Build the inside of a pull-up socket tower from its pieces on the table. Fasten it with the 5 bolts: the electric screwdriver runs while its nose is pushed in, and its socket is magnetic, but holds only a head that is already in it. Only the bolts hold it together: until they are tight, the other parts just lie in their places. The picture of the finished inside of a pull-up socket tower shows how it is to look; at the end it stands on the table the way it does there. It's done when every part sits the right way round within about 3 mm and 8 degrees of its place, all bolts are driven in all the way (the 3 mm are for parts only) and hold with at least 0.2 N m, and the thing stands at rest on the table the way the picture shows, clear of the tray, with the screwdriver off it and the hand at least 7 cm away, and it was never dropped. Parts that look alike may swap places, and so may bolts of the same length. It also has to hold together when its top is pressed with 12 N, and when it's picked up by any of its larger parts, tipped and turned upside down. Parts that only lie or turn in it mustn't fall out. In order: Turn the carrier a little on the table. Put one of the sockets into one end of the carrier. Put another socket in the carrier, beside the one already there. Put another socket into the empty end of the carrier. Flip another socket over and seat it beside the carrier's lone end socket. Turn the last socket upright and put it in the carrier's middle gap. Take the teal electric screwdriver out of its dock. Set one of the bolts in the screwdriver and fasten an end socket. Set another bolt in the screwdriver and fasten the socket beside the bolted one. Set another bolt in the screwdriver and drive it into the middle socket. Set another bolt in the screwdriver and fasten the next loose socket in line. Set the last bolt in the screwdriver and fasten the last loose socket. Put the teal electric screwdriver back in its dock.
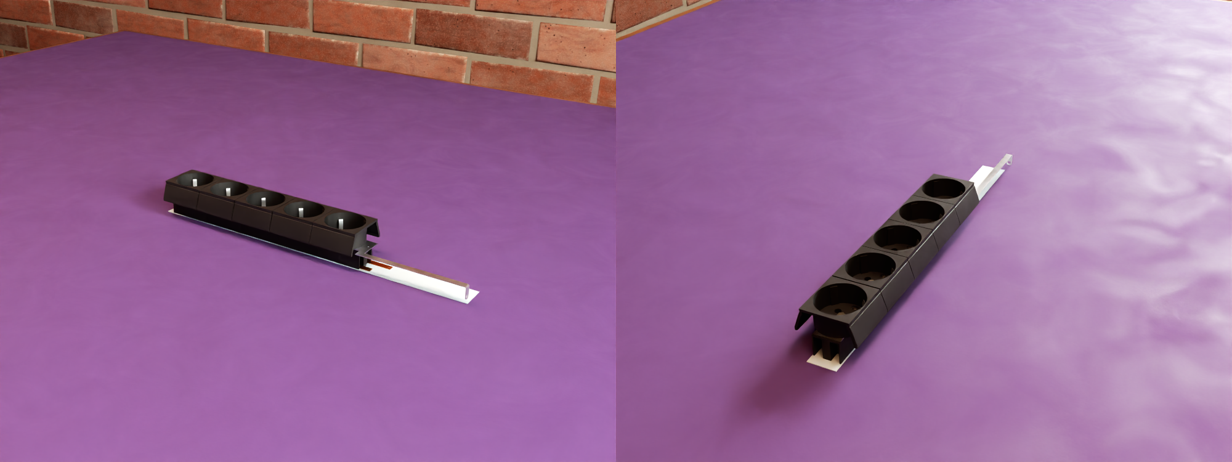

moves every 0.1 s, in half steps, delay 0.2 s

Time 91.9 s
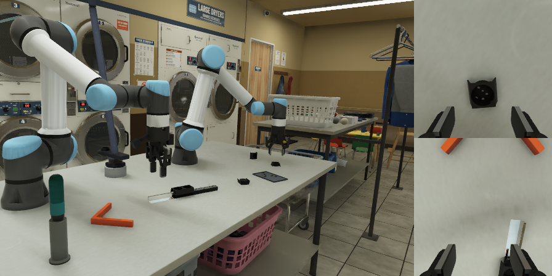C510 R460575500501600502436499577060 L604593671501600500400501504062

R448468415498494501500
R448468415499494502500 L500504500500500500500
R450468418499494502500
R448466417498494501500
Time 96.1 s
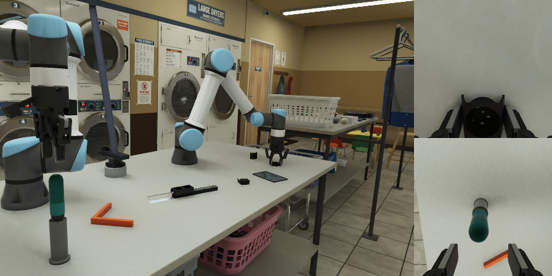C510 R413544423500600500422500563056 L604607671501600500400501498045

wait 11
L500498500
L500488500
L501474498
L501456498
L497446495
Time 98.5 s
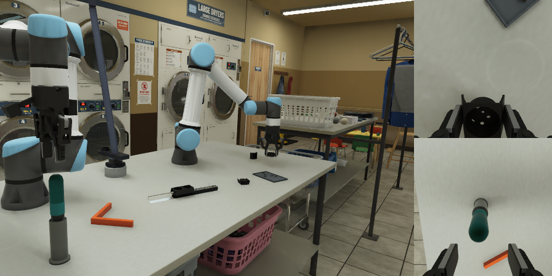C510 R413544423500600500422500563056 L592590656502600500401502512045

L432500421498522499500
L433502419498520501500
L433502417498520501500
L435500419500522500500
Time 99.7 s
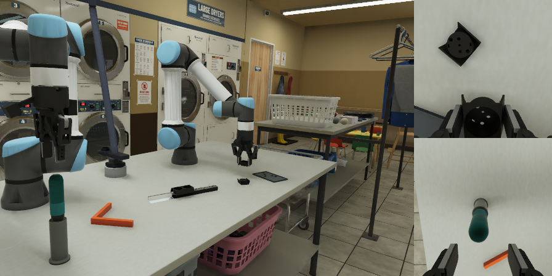C510 R413544423500600500422500563056 L548591602503600499417502556045

L434500415498522501500
L434500415498520501500
L434500415498520501500
L433500419498522501500
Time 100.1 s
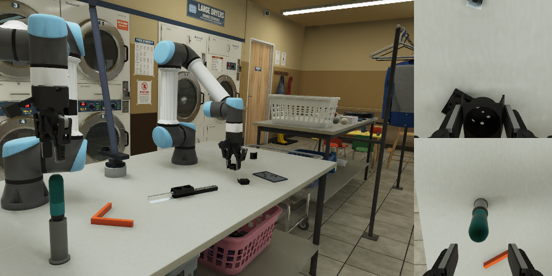C510 R413544423500600500422500563056 L533590585503600499427503569045

L436504422498522501500
L441508427498518501500
L454516444498514501500
L470522460498510501500
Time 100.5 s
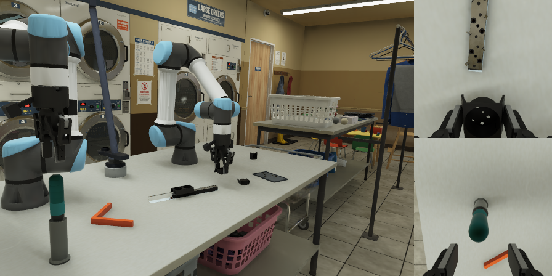C510 R413544423500600500422500563056 L519591567502600498440503580045

L486522479
L496516493
L501510498
hold
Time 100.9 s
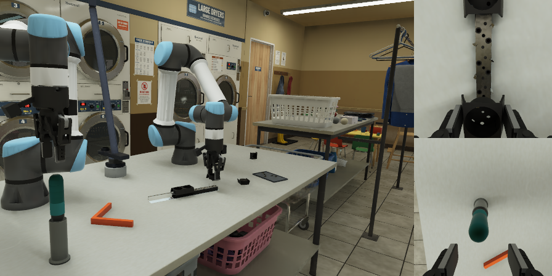C510 R413544423500600500422500563056 L511595558502600497446503584045

hold
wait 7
L500502500
L499508502
L499510502
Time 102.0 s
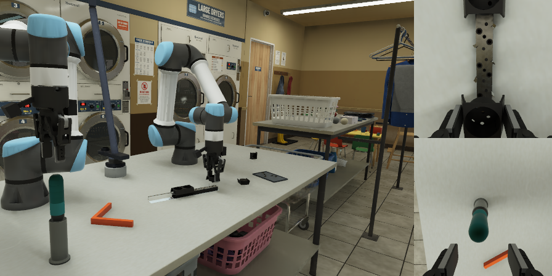C510 R413544423500600500422500563056 L511596558502600497445504584045

L500510500
L500510500
L500512500
L500510500
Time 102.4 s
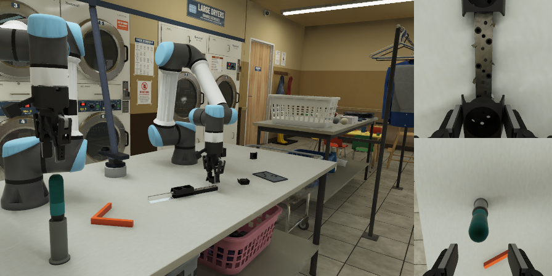C510 R413544423500600500422500563056 L511598558502600497445504584045

L500510500
L500510500
L499510502
L500498500
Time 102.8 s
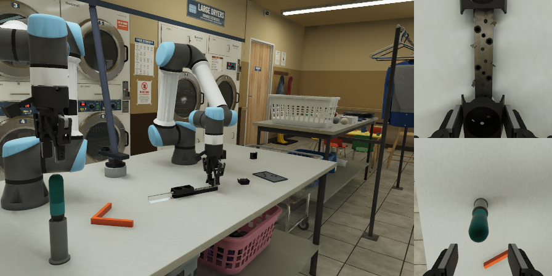C510 R413544423500600500422500563056 L511600558502600497445503584045

hold
hold
hold
hold
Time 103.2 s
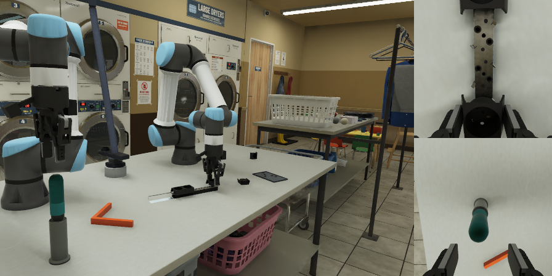C510 R413544423500600500422500563056 L511600558502600497445504584045

hold
L500502500
L500504500
L500504500
L500504500
L500506500
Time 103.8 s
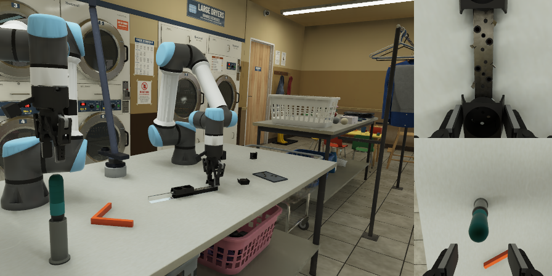C510 R413544423500600500422500563056 L511601558502600497445503584045

L499506502
L498504499
L499504498
L501504498
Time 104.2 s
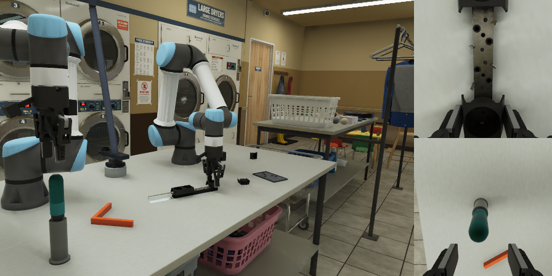C510 R413544423500600500422500563056 L511602558502600497445503584045

L502504501
L501504502
L500504500
L500504500
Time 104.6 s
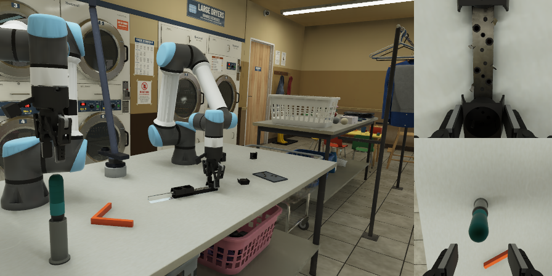C510 R413544423500600500422500563056 L511603558502600497445503584045

hold
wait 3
L500506500500500500515
L500506500500500500513
hold
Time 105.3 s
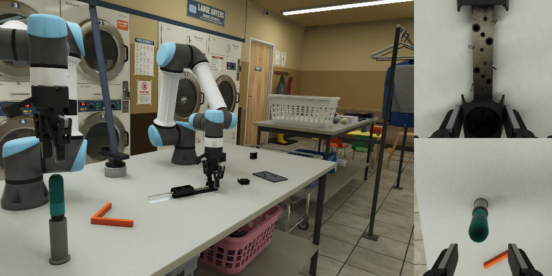C510 R413544423500600500422500563056 L511603558502600497445503584045

L500500500
hold
L500490500
L500480500500500500504
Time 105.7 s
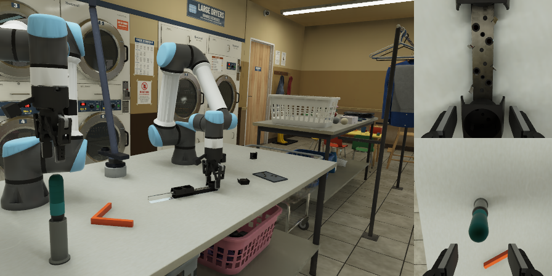C510 R413544423500600500422500563056 L511603558502600497445503584058

L500464500
L499452502
L500452500
L500464500
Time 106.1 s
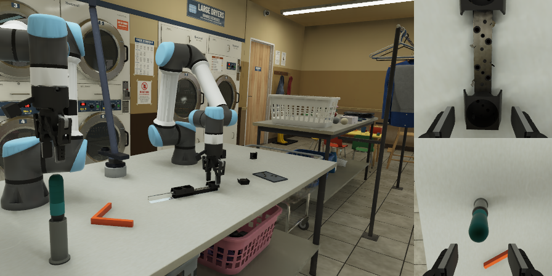C510 R413545423500600500422500563056 L511598558502600497445504584062

L500482500
hold
hold
hold
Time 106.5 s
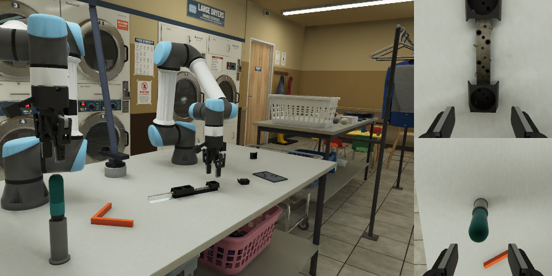C510 R413545423500600500422500563056 L511591558502600497445504584062

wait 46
L502500501502502501500
L507500504506510502500
L517500507511520504500
L526498512519534508500
L535498517526546512500
